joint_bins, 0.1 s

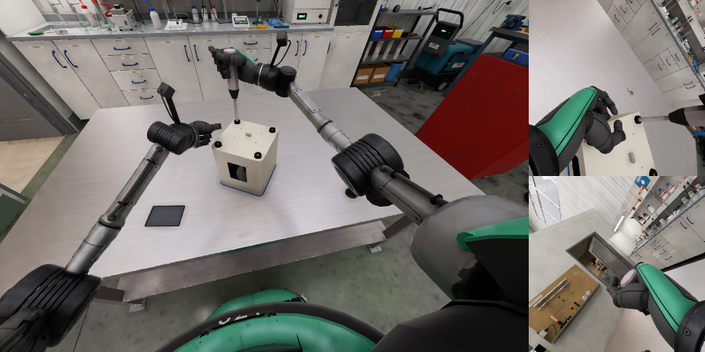R joints 66 11 -33 46 127 -48 -1, 687 9 399, -17 98 5, 97 16 18, 0, tips 36 65 102, 20 36 70, 6 35 70, -9 30 68, -21 28 67. L joints 38 19 -36 98 16 -59 124, 632 19 226, 49 -80 -34, -66 -60 46, 4, tips 18 -33 106, 18 -60 108, 6 -44 74, -10 -41 65, -22 -39 60. Torso joints 285. Base. Camera 114 -18 574, 62 -15 -77, -22 -98 2

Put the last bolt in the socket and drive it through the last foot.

128 128 128 128 128 128 127 0 128 128 128 128 128 128 128 128 128 128 128 128 128 128 128 128 128 128 128 128 128 128 12 128 128 128 128 128 128 128 128 128 128 128 128 128 128 128 128 128 128 128
